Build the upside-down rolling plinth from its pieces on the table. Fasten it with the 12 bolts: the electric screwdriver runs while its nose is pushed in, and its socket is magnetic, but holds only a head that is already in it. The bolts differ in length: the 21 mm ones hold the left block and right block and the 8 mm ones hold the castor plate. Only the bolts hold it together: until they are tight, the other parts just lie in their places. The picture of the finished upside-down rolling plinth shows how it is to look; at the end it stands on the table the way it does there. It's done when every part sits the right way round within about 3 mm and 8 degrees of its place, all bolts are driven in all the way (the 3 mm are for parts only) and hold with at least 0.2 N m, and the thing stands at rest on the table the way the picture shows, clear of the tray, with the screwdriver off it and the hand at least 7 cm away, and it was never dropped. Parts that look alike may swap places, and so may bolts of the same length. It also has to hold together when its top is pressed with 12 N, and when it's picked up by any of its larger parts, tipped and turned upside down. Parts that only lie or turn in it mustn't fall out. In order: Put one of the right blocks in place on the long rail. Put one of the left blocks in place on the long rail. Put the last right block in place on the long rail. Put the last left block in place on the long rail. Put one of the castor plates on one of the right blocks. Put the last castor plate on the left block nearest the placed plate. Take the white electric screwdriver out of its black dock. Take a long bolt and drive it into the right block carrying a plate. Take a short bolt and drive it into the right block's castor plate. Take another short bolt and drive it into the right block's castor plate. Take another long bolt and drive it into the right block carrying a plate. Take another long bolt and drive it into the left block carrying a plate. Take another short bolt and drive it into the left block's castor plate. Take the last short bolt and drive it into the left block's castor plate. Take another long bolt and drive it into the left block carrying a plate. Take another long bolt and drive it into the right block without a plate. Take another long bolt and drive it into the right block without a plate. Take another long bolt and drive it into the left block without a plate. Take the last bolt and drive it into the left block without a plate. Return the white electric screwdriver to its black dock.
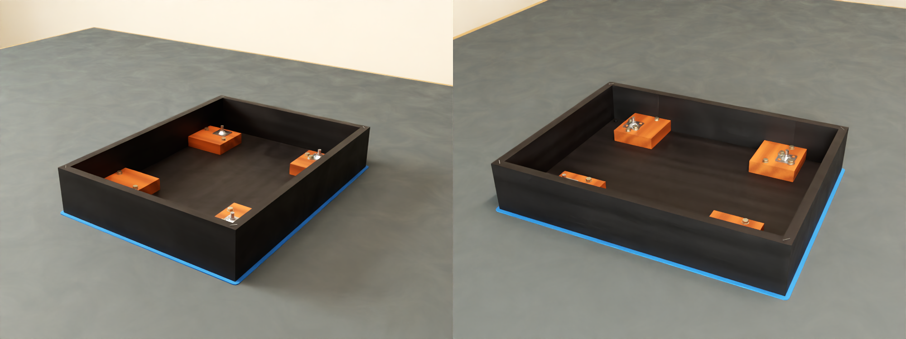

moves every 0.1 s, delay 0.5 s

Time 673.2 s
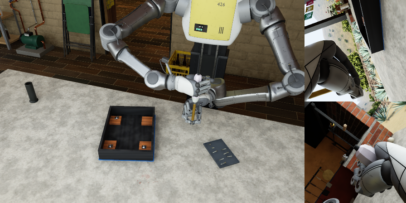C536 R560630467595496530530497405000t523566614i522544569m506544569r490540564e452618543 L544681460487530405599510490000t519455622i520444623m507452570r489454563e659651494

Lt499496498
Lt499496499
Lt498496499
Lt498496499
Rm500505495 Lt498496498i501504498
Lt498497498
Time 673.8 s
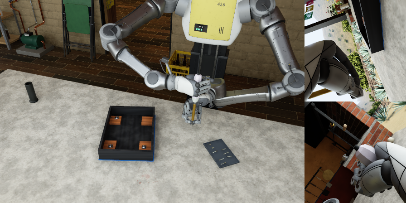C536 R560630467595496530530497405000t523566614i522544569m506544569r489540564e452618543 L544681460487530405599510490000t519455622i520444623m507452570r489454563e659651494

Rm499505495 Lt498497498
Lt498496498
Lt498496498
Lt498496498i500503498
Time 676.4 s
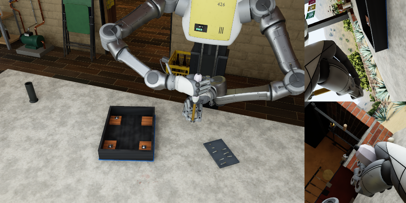C536 R560630467595496530530497405000t523566614i522544569m506544569r489540564e452618543 L544678459487530405599512490000t519456622i520444623m507452570r489454563e660649494

L500503501t499496498
Ri500507493 Lt499496498
Lt499496498
Lt499496498
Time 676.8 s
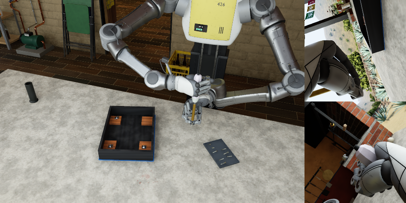C536 R560630467595496530530497405000t523566614i522544569m506544569r489540564e452618543 L544683460487530405599512490000t519456622i520444623m507452570r489454563e659652495

Rm500505495 Lt498496499
Lt498496499
Lt499496499
Lt499496498
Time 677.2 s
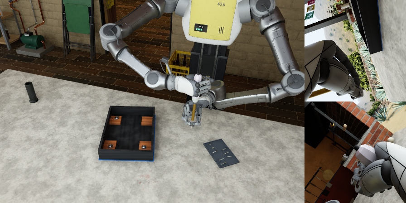C536 R560630467595496530530497405000t523566614i522544569m505544569r489540564e452618543 L544684460487530405599511490000t519456622i520444623m507452570r489454563e659652496

Ri501506493 Lt499496498
Lt499496498
Lt499496498
Lt499496498
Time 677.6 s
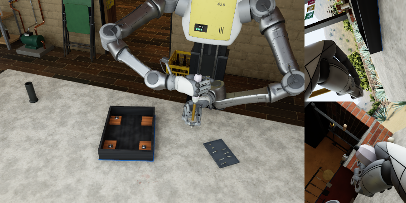C536 R560630467595496530530497405000t523566614i522544569m506544569r489540564e452618543 L544684460487530405599511490000t519456622i520444623m507452570r489454563e659652496

Rm501505496 Lt499496498
Lt499496498
Lt499496498
Lt499496498
Lt499496498
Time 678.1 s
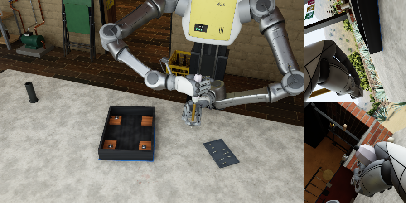C536 R560630467595496530530497405000t523566614i522544569m506544569r489540564e452618543 L544684460487530405599511490000t519456622i520444623m507452570r489454563e659652496

Lt499496498
Rm500505495 Lt499496498
Lt499496499
Lt499496499
Lt499496498
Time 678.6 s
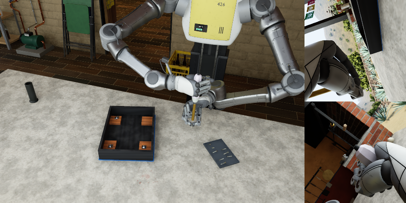C536 R560630467595496530530497405000t523566614i522544569m506544569r489540564e452618543 L544684460487530405599511490000t519456622i520444623m507452570r489454563e659652496

Lt499496498
Rm499505496 Lt499496498
Rr500507494 Lt499496498
Lt499496498
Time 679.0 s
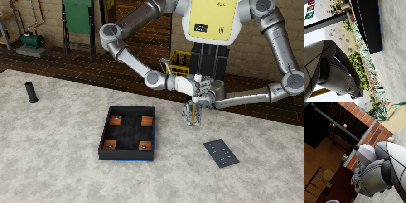C536 R560630467595496530530497405000t523566614i522544569m506544569r489540564e452618543 L544684460487530405599511490000t519456622i520444623m507452570r489454563e659652496

Lt499496498
Lt499496498
Rm500505495 Lt499496498
Lt499496498
Lt499496499
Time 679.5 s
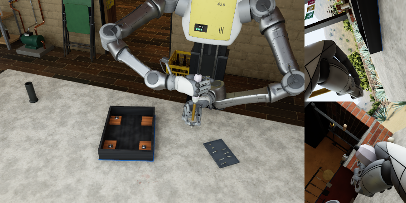C536 R560630467595496530530497405000t523566614i522544569m505544569r490540564e452618543 L544684460487530405599511490000t519456622i520444623m507452570r489454563e659652496

Rr499507493 Lt499496499
Lt499496498
Lt499496498
Lt499496498
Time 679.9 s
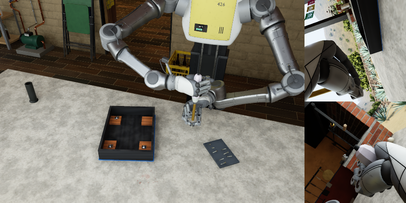C536 R560630467595496530530497405000t523566614i522544569m506544569r490540564e452618543 L544684460487530405599511490000t519456622i520444623m507452570r489454563e659652496

Lt499496498
Rm501505495 Lt499496498
Lt499496498
Lt499496498
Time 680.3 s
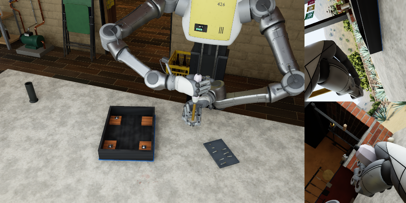C536 R560630467595496530530497405000t523566614i522544569m506544569r489540564e452618543 L544684460487530405599511490000t519456622i520444623m507452570r489454563e659652496

Lt499496498
Lt499496498
Lt499496498
Rm500505496 Lt499496499
Lt499496499
Lt499496498
Lt499496498
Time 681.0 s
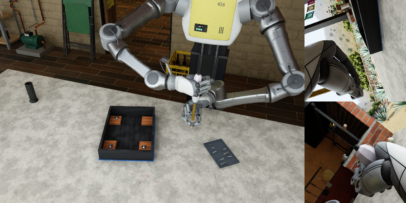C536 R560630467595496530530497405000t523566614i522544569m506544569r489540564e452618543 L544684460487530405599511490000t519456622i520444623m507452570r489454563e659652496

Rm499505495 Lt499496498
Lt499496498
Lt499496498
Lt499496498
Lt499496498
